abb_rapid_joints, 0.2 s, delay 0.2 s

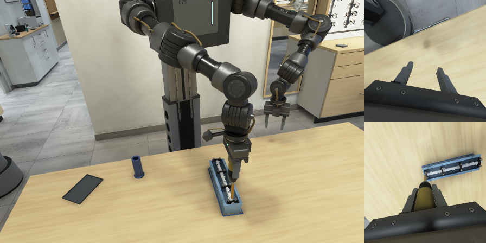R joints 79 -1 -112 32 -68 12 56, 650 -147 211, 0 0 -100, -95 31 0, 35. L joints 69 36 -117 103 -54 -24 105, 401 268 116, 0 0 -100, 73 68 0, 60. Torso joints 932. Base. Camera 1123 -507 744, -80 32 -51, 41 91 -7
T_ROB_R: MoveAbsJ [78.8,-0.7,-112.4,32.1,-68.0,12.3,55.7], vmax, fine, tool0;
T_ROB_R: g_MoveTo 34.5;
T_ROB_L: MoveAbsJ [69.1,36.4,-116.5,102.6,-54.5,-24.5,105.3], vmax, fine, tool0;
T_ROB_L: g_MoveTo 60.2;
Set_torso [932.2];
Set_base [0.0,0.0,0.0];

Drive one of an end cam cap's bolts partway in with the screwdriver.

T_ROB_R: MoveAbsJ [78.6,0.8,-111.3,34.8,-67.8,10.5,56.5], vmax, fine, tool0;
T_ROB_R: g_MoveTo 24.5;
T_ROB_L: MoveAbsJ [69.1,36.4,-116.6,102.6,-54.5,-24.5,105.4], vmax, fine, tool0;
Set_base [-0.1,0.0,0.0];
